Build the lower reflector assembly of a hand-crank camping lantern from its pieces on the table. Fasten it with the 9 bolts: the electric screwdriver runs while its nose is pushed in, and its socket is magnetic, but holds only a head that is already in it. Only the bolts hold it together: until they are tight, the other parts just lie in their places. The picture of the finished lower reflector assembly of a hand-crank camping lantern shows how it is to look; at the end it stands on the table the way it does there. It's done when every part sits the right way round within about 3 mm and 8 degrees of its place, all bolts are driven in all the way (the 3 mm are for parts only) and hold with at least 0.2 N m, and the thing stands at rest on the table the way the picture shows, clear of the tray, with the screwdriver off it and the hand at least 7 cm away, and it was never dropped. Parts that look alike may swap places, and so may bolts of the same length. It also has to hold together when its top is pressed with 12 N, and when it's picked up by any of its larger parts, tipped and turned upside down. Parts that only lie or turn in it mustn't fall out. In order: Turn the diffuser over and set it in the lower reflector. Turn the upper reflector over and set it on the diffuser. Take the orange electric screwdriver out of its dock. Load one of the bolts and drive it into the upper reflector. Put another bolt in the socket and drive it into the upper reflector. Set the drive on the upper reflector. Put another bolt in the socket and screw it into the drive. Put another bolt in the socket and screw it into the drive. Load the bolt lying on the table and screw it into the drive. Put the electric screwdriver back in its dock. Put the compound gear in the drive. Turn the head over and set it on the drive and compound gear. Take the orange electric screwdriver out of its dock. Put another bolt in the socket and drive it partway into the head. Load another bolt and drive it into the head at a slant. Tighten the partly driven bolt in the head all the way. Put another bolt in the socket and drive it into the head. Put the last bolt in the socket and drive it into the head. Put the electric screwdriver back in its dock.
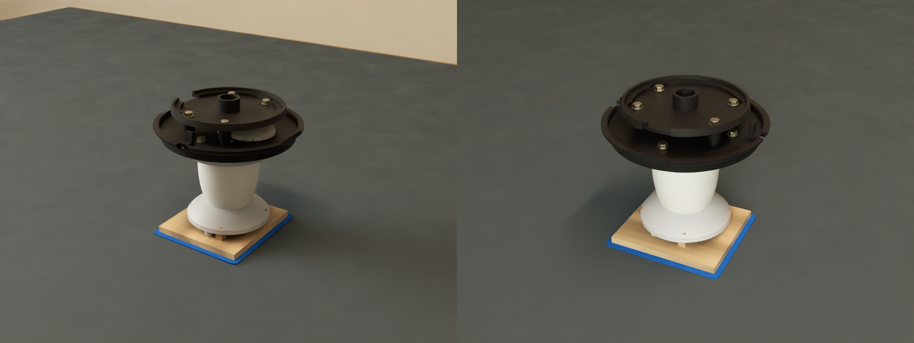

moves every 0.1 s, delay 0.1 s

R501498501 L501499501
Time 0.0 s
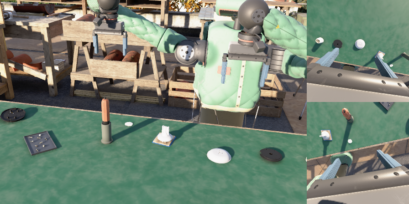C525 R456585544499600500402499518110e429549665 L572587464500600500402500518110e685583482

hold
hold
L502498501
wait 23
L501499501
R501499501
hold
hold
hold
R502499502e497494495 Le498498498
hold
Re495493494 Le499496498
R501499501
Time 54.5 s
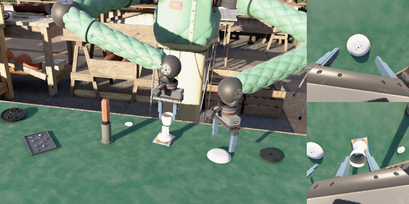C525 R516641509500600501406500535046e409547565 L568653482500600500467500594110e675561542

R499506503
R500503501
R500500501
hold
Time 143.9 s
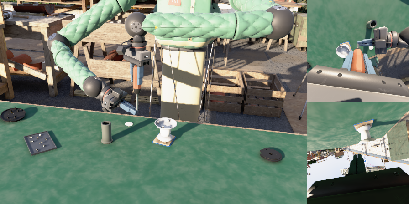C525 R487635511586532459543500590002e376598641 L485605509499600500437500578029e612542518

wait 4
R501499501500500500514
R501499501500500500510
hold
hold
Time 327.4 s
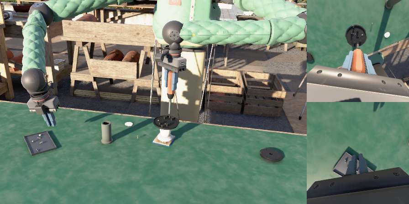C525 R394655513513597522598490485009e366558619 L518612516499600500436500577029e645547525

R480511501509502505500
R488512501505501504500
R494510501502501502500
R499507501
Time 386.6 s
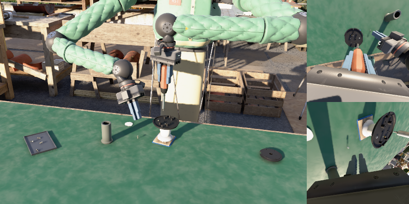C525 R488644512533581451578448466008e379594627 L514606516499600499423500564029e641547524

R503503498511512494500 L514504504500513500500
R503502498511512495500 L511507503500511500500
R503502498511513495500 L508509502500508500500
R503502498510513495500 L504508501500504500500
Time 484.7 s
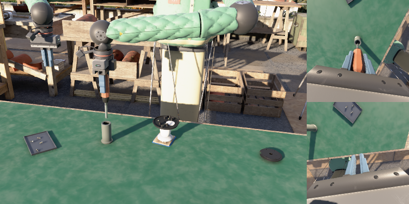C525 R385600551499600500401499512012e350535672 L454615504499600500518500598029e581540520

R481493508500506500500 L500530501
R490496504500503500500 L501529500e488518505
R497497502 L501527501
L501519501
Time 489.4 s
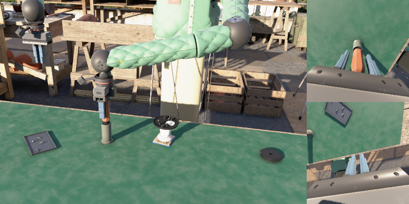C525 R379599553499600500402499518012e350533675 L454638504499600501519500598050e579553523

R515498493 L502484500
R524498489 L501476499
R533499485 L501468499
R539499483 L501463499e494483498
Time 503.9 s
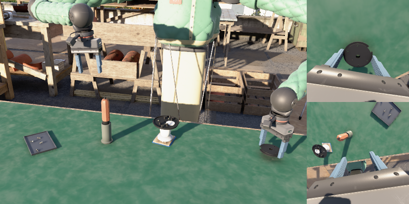C525 R441598522513599498403513518091e362553626 L614659483495600500454498589082e702548562

R526496487497500483500 L465472501502506514500
R526497487497500483500e507513492 L459474502502507516500
R527497487496500483500 L457475502501507517500
R527496488496500482500 L458474502500507518500e492506493
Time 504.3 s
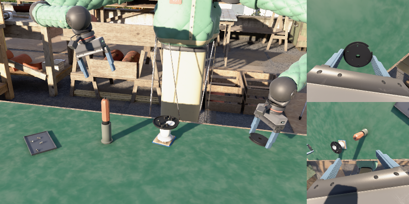C525 R452597515537593493409538517105e364558625 L598648483474597504465487593082e701548562

R525496489497500483500 L459473503500507518500
R525496489497500483500 L458472503500507518500
R527495488496500482500 L458472503500507518500
R526494488497501483500 L460472502499506518500e489511492
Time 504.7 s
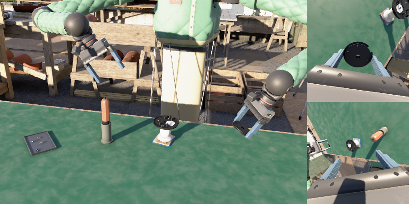C525 R464596509560579489422561514105e367566624 L579636485451587509480479596082e699551560

R525495487497501483500 L460473502499505518500
R525494487496500483500 L460472502498505518500
R525495488497500483500 L459472502498506519500
R524494489497500483500e517526490 L459472502497505519500e482520490
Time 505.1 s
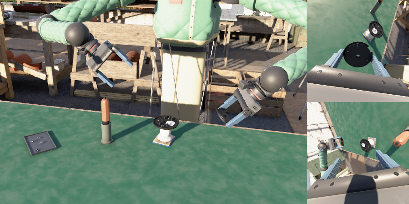C525 R475594503578561485440579511105e373576621 L561624485430570513494477597082e695557559

R523493489496500483500 L460473502497504518500
R523492489496500483500 L461471502497504518500
R525493489497500482500 L460472502497504518500
R524493489497500482500 L460472501497503519500e475530491
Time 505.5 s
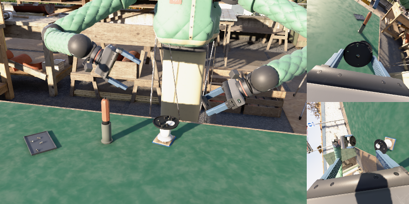C525 R486592497591538483462592507105e380588618 L543611486415550516507481598082e689566556

R524493489497500483500 L460472502496503519500
R522493489497500484500 L461471502496502518500
R520493491497501485500 L462472502496502518500e469535494
R517494492497501487500 L462472502496501518500
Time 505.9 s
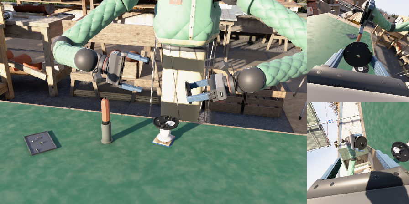C525 R496589492597514482486599502105e392602616 L526599487405526518516489598082e679579554

R512496495498500490500e523518492 L464474503496501517500
R507497497499500494500 L470478503497501515500e465537499
L478484502498500511500e469533502
R501498501 L487490501499500506500e476525502
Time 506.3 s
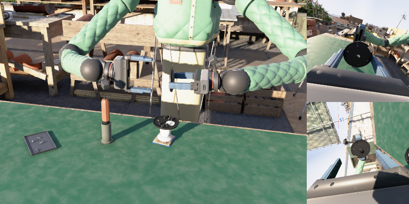C525 R501588489598501481499600500105e398607614 L511588487402503519519498598082e667593555

L495493501499500503500
L498498502
hold
hold
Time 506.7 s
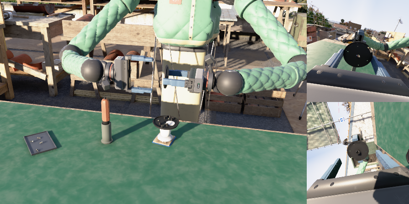C525 R501588489598501481499600500105e398607614 L509586487402499519519499598082e664596555

hold
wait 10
R502498501
R506498501
R512498500500501500500
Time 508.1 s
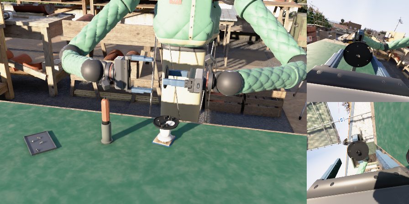C525 R501588489598501481499600500105e398607614 L509586487402499519519499598082e664596555

R519498499
R522498498500501501500
R522499498
R517499499
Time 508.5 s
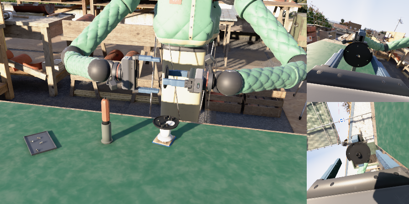C525 R509588488598501480498600500105e402608611 L509586487402499519519499598082e664596555

R511499500
R507498500
hold
hold
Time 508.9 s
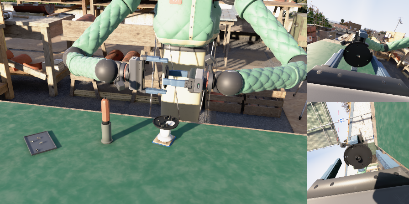C525 R514588487598502480498600500105e403609609 L509586487402499519519499598082e664596555

R500499501500500500460
R500499501500500500460
R500498501500500500460
R500498501499500500460
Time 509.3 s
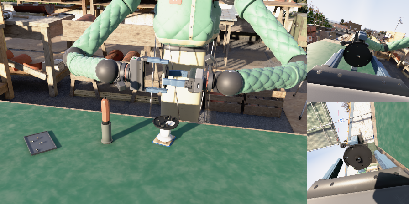C525 R514588487598502480498600500083e403609609 L509586487402499519519499598082e664596555

R500498501499500500490
R499498502500500500490
R499498502500500500490
R500498501
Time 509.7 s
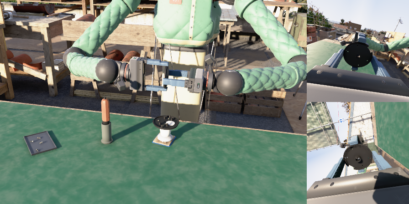C525 R514588487598502480498600500082e403609609 L509586487402499519519500598082e664596555

R500498501
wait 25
L500499501500500500523
hold
hold
hold
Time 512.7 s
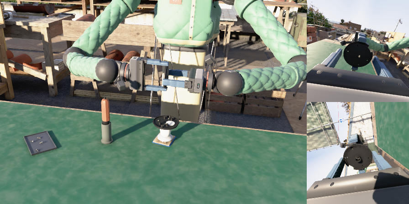C525 R514588487598502480498600500082e403609609 L509587487402499519519500598105e664596555

hold
L503498501
R499499501 L507498500
R498500502 L515498498500500499500
R497500502499500501500 L522499497
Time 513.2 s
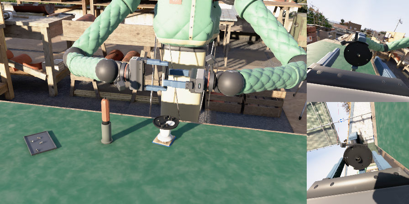C525 R514588487598502480498600500082e403609609 L511586487402499519519499598105e667596556

R497501504497500503500 L524500498502500497500e512490501
R497502507495500505500 L524501500505499494500
R497505509492499508500e493492498 L524500501507499490500
R499508511490498511500 L520502503508499488500
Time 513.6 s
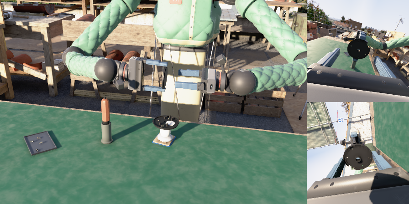C525 R513589489598506480493600494082e400607610 L522588486402505518518493598105e676588558

R500508511489498512500 L518502504509499486500
R501510512488498513500 L518503505510498485500
R501509512488497513500 L519502504509497486500
R501509512488497513500 L520502504509497486500
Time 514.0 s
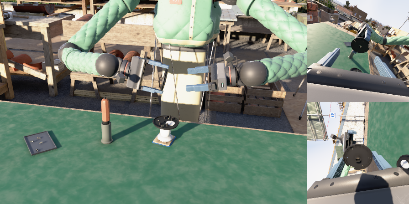C525 R513594493596521480475594477082e395602611 L530590486404523517512476596105e685574557

R501509512489496513500 L520503504509497486500e510469494
R500510512489495513500 L519503504509496485500
R500509512489495513500 L519502504509495485500
R499509512489495513500 L518502504509495486500
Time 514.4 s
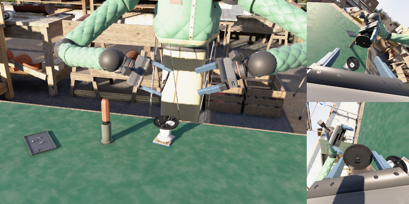C525 R513599498591536481459582459082e392597611 L539592487410541516499462592105e692561556

R499510512489494513500 L519501504508495486500
R500510512489493513500e497489493 L520502504508494485500
R501509512490493512500 L520502504508493486500
R501509512490492512500 L520502504508493486500
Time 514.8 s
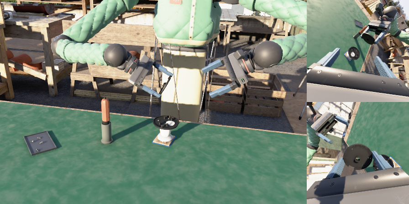C525 R514604502584551482449564443082e389592610 L548594488419557514482453586105e696550557

R500509512490492513500 L519502505507492486500
R499509512491492513500 L518501504506492486500
R500509512491491512500 L519501503506492486500e499482495
R500508512491491512500 L519501503506491486500
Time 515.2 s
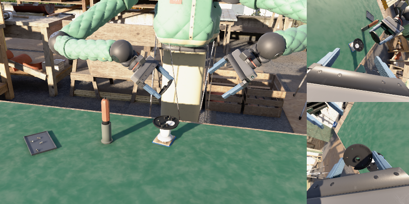C525 R514609507575564484447545428082e387588608 L557596489431572512461450577105e699542558

R499508512492490512500 L519501503506491486500
R499507512493490512500 L519502504505491486500
R499508512493489513500 L520501504505490486500
R499509512493489512500 L521501503504490487500
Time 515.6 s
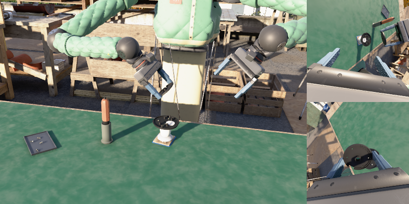C525 R514613511565575486452526416082e387584604 L567598490446584509440455566105e701536559

R500508512493489512500 L521501503503489487500
R500508512494488512500 L520501504503489486500
R499508512494488512500 L520501505503489486500
R498508512495488512500 L520501505502489487500e497490496
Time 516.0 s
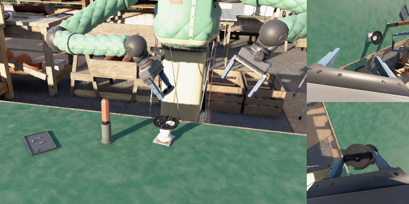C525 R514617516552584489465510407082e388581601 L577599490463593506422465552105e702532560

R499508513496487511500 L520500504501488487500
R499508512496487511500 L521499504501488487500
R499508512496487511500 L520501504501489487500
R499508513496486512500 L521500503500488487500
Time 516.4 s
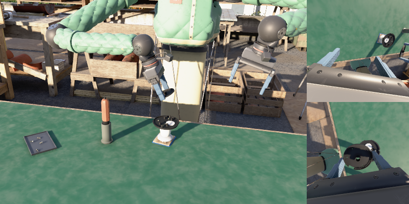C525 R514621521539592492482499402082e390578596 L586600491480598503409481537105e703528560

R498507513497486512500e508490484 L519500503499489488500
R498507512498487511500 L517500503499490490500
R499507512499486511500 L512499503500493492500
R499507513499486511500 L507498502500496495500
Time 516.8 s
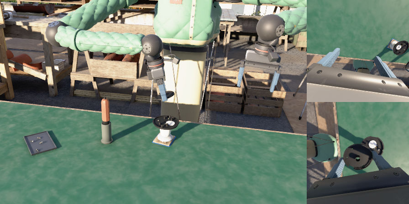C525 R514625526524597495504494400082e392574591 L595601492496600500402497521105e703526561

R499507512499486511500 L503498501500498497500
R499508512500486511500 L501498502500499499500
R499506511501487510500 L499498502
R499505510501489508500
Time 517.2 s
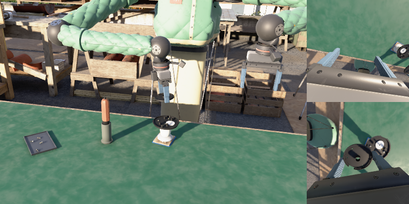C525 R514629530509600498526496404082e396571585 L597601492500600500402500518105e703526560

R499503508500491506500
R499501505500494504500
R499500503
hold
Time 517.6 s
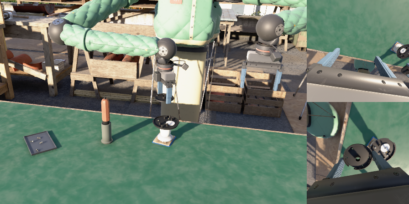C525 R514630533501600499538499407082e398570583 L597601492500600500402500518105e703526560

R499499501500500500500
hold
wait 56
R500499499
R500500496
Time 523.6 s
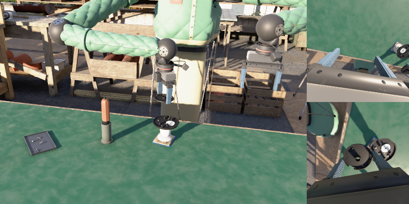C525 R514630532500600500538499407082e398570583 L597601492500600500402500518105e703526560

R500502489
R501504482
R501506478499500500500
R501508474
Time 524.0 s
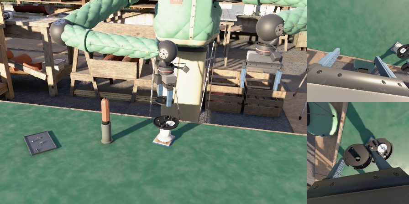C525 R514632526500600500538500407082e401570580 L597601492500600500402500518105e703526560

R501508472
R501508471e516500487
R502508474 Le495498494
R501508479e514503491
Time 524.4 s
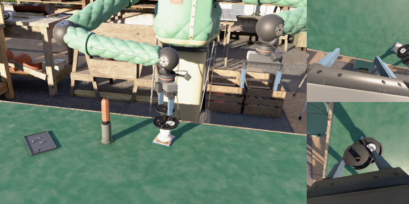C525 R515636513500600499538499407082e406571576 L597601492500600500402500518105e703526560

R500508487 Le495501495
R500506494
R499507500
R499502500
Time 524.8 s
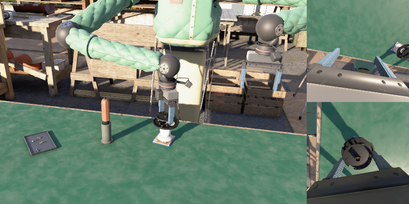C525 R515641508500600499538499407082e408572575 L597601492500600500402500518105e703525560

R499501501
hold
hold
hold
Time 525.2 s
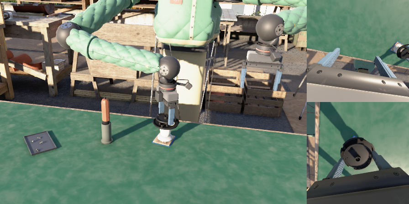C525 R515641508500600499538499407082e408572575 L597601492500600500402500518105e703525560

hold
R500499501
hold
R500500501
R500502502
R500503502499500500500
R500503501
R500502501
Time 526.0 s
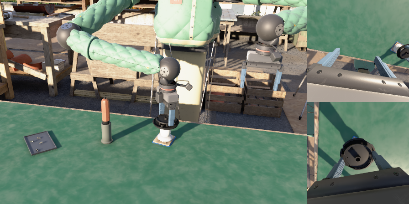C525 R516643508500600498538498407082e409573575 L597601492500600500402500518105e703525560

R499498501
hold
R500499501
hold
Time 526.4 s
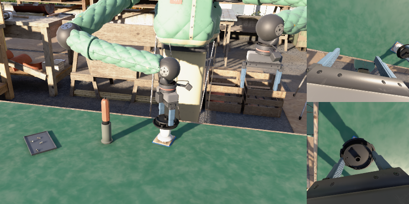C525 R515643508500600498538498407082e409573575 L597601492500600500402500518105e703525560

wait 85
R499500501
hold
hold
R498500501
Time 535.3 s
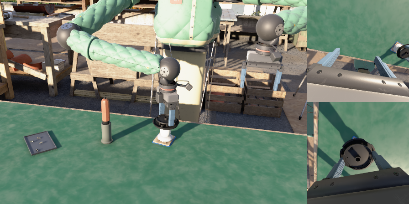C525 R516643508501600498538498407082e409573575 L597601492500600500402500518105e703525560

R498500500
R499500500
R500500501
hold
R501500502
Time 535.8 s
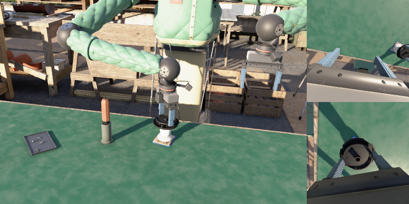C525 R515643508500600499538499407082e409573575 L597601492500600500402500518105e703525560

R500499502
hold
R499500501
hold
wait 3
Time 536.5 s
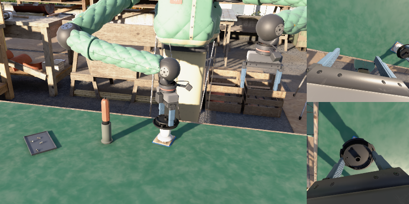C525 R515643508500600498538498407082e409573575 L597601492500600500402500518105e703525560

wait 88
R499500501500500500515
hold
hold
hold
R500497501 L499498502500500500465
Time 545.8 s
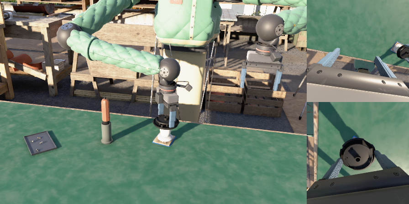C525 R515643508500600499538499407097e409573575 L597601492500600500402500518105e703525560

R500494501 L495498502500501500500
R500491502 L488499502500504500500
R497485502500501500500 L477500502500507500500
R494478502500502500500 L466500503500510500500
